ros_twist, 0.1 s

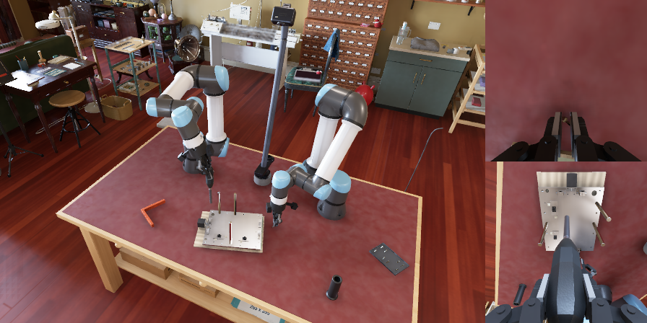R 468 -72 384, -11 31 -94, -94 -34 0, 32. L 300 193 39, 1 0 -100, 85 53 0, 9. Camera 1371 488 1252, -72 -33 -61, -42 91 2

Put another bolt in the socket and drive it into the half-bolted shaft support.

right_twist: {linear: {x: 0.000, y: 0.000, z: 0.000}, angular: {x: 0.00, y: 0.00, z: 0.00}}
right_gripper: {position: 0.022}
left_twist: {linear: {x: 0.008, y: -0.007, z: 0.003}, angular: {x: -0.01, y: -0.01, z: 0.65}}
left_gripper: {position: 0.011}
